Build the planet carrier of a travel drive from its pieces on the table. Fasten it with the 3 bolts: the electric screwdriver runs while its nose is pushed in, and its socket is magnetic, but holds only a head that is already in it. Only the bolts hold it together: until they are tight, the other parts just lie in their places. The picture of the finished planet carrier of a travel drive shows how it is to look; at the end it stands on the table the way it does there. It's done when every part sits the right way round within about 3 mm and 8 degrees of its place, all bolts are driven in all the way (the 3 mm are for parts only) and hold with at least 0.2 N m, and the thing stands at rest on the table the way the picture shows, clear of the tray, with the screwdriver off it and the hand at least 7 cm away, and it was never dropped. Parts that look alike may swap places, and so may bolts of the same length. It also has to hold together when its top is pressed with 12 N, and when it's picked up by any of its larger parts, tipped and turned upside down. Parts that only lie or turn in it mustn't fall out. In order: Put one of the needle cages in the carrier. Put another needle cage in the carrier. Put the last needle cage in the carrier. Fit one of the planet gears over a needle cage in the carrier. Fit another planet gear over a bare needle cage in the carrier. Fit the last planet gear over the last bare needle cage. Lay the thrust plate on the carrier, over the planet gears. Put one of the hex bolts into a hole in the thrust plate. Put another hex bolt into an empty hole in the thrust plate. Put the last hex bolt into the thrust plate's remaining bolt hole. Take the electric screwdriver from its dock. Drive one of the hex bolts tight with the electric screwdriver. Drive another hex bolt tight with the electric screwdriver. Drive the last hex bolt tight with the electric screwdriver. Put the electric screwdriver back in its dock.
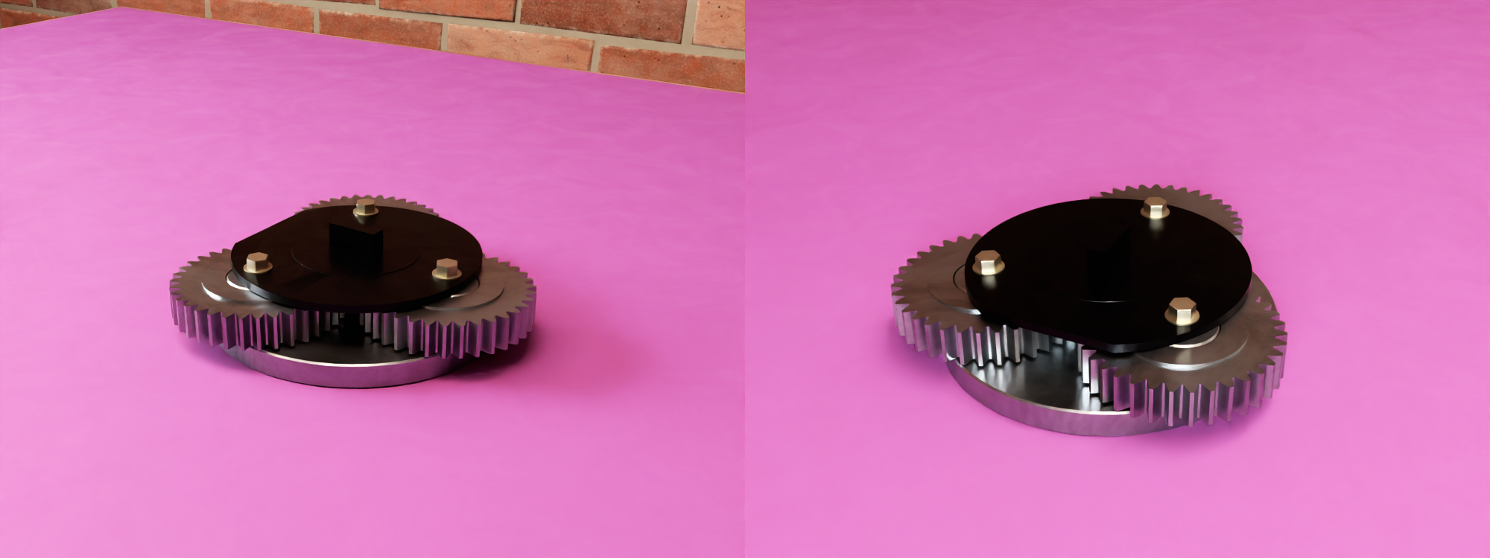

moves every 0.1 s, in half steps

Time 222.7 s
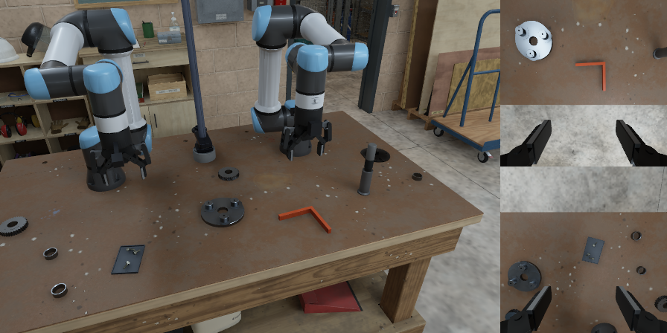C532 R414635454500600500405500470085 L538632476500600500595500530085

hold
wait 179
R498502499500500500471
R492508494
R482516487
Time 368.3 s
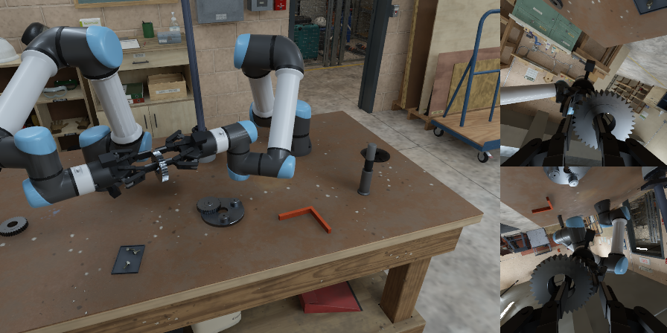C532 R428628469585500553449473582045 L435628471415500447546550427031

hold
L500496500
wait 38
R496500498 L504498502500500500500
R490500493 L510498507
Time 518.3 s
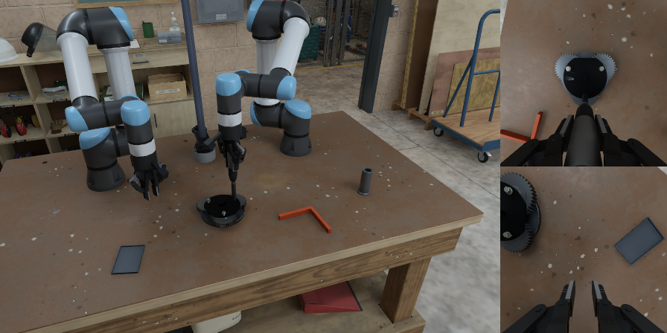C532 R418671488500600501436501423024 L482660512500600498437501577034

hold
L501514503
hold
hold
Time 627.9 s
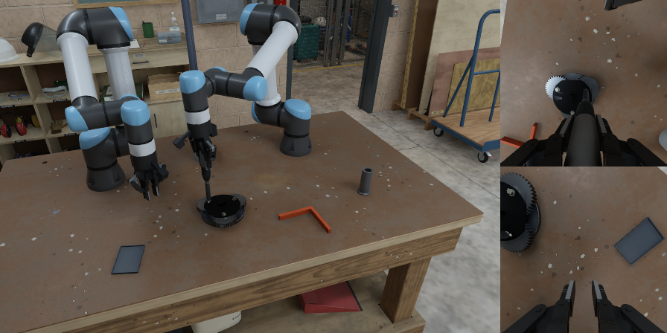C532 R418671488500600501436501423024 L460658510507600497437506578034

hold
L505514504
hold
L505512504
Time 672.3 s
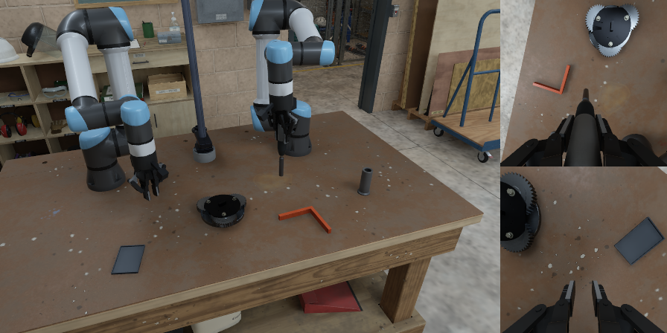C532 R418671488500600501436501423024 L528639521507600500437505577034

L606488514501500498500
L606488518
L606492518
L606494518
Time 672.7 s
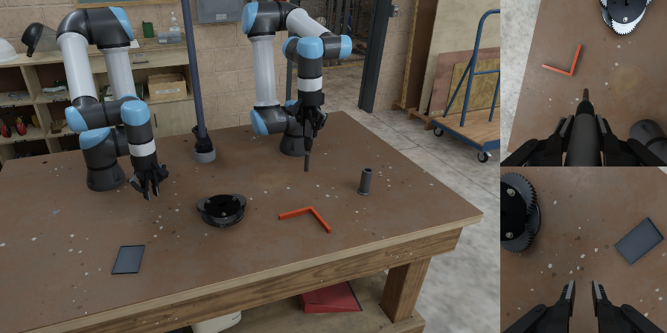C532 R418671488500600501436501423024 L551637525507600500437504577034

L608490519501500498500
L608488519
L606490518
L606492518
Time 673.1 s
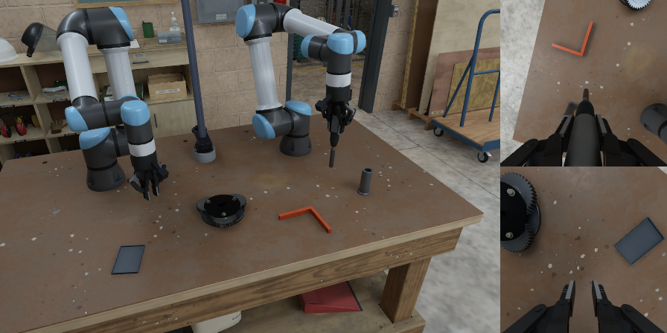C532 R418671488500600501436501423024 L574635529506600500437504578034

L604496517501500498500
L605500516
L601504516
L590512515
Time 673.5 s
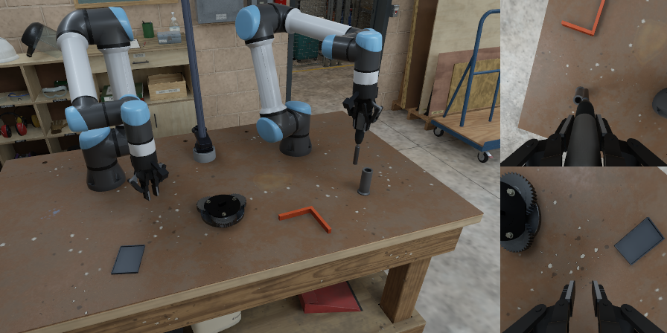C532 R418671488500600501436501423024 L596635533506600500437504578034

L567524511
L545534508
L521538503
L504540500500500500500
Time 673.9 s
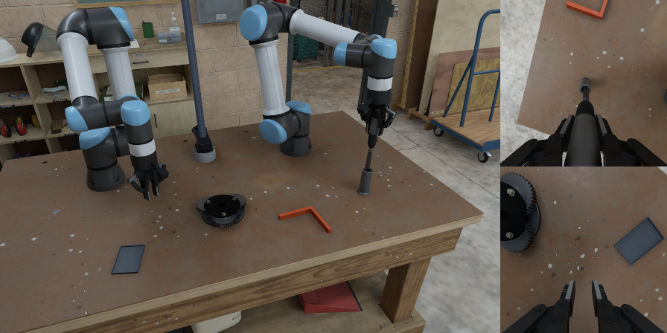C532 R418671488500600501436501423024 L607642535507600500437504578034

L499544497
L499542497
L499538497
L499536497
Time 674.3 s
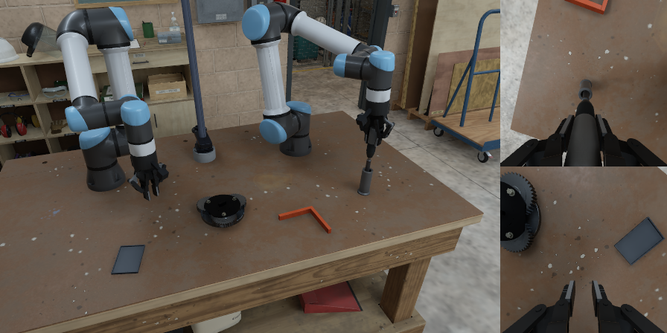C532 R418671488500600501436501423024 L606652534507600500437504578034

L501534498
L502532501
L500528500
L498528499
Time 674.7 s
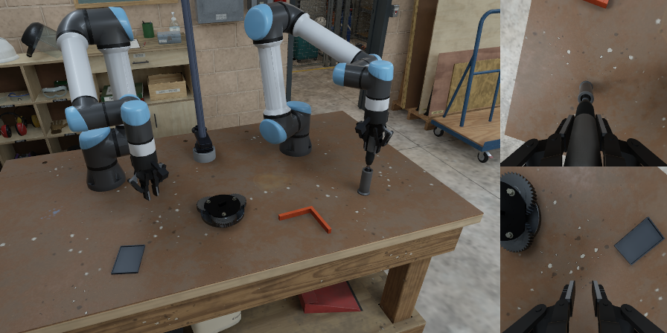C532 R418671488500600501436501423024 L607659534506600500437504578034

L500524500
L500518500
L500508500
hold
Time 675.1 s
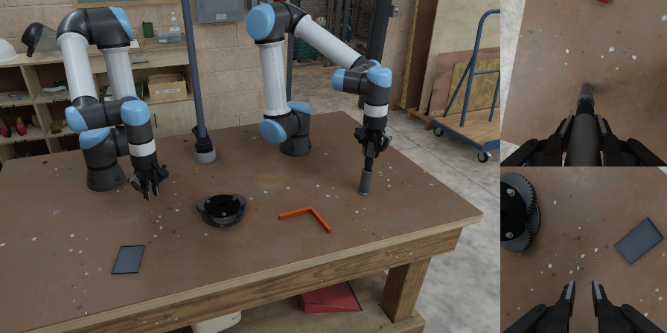C532 R418671488500600501436501423024 L607663534507600500437504578034

hold
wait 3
L500500500
L501504503
L501506503
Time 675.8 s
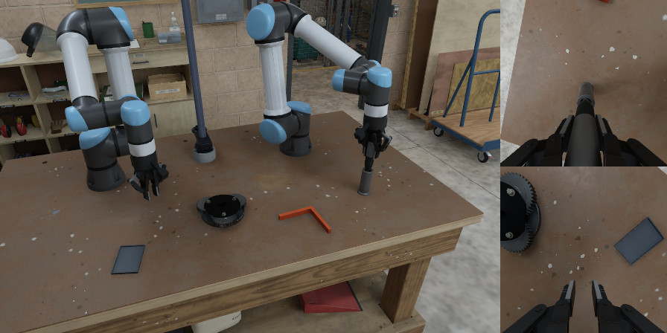C532 R418671488500600501436501423024 L607664534507600500437504578034

L502508501
L502508501
L501508503
L499506502
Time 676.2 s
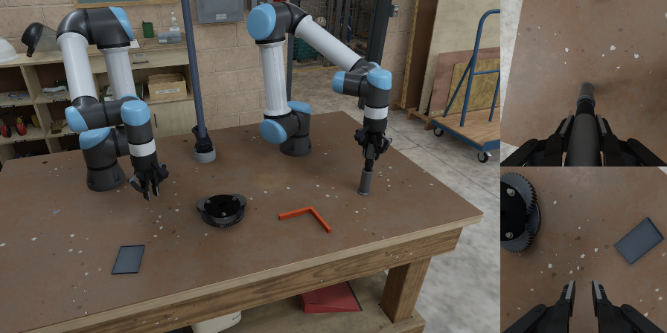C532 R418671488500600501436501423024 L607666534507600500437504578034

L500508500
L500506500
L500504500
L500502500500500500500
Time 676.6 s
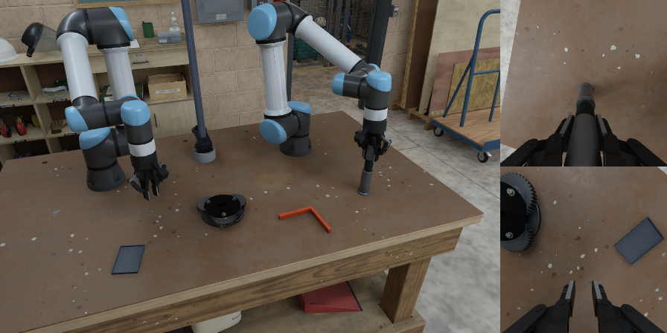C532 R418671488500600501436501423024 L607667534506600500437504578034

L500498500
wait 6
L500500500500500500524
hold
hold
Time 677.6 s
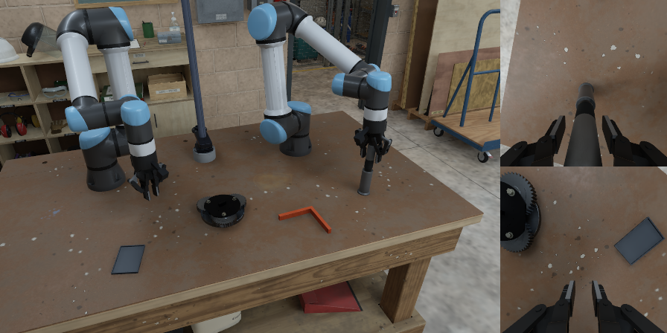C532 R418671488500600501436501423024 L607667534506600500437504578061

hold
hold
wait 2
L500492500
L499482502
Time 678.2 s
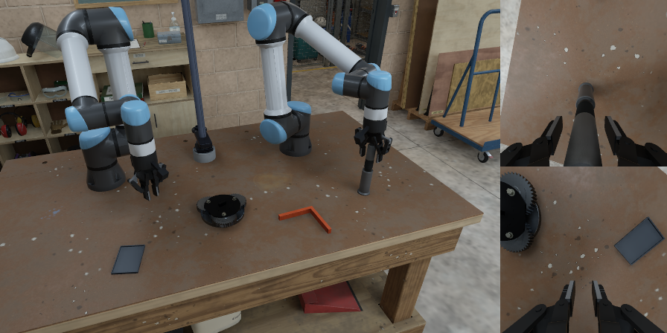C532 R418671488500600501436501423024 L607666534506600500437504578060

L500464500
L501450498
L498440499
L497438501
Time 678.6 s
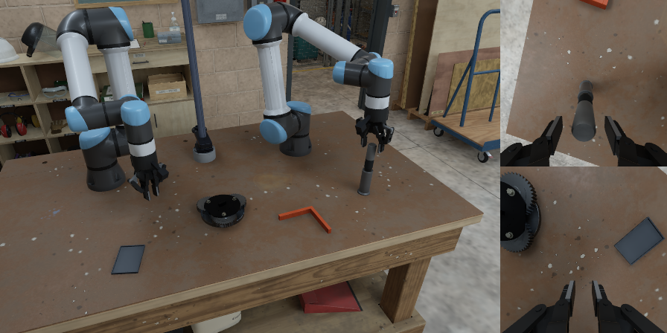C532 R418671488500600501436501423024 L607655534507600500437505578060

L499444502
L500456500
L502470501
L502480501
